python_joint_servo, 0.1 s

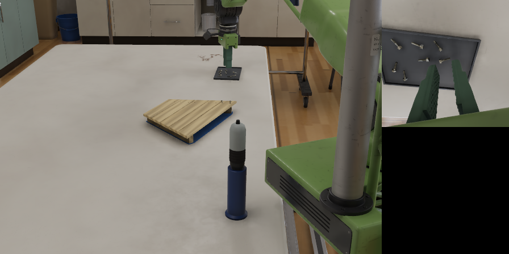R joints 5 65 60 0 55 93, 1106 -99 778, 0 0 -100, 99 -14 0, 22. Torso joints 619. Base. Camera -717 714 1381, 86 -31 -39, -35 -94 -2
arm.servo_j([0.094, 1.141, 1.039, 0.002, 0.958, 1.618])
arm.gripper.move(0.022)
torso.move(0.619)
base.move(0.000, 0.000, 0.000)

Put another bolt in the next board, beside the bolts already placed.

arm.servo_j([0.094, 1.145, 1.039, 0.002, 0.954, 1.618])
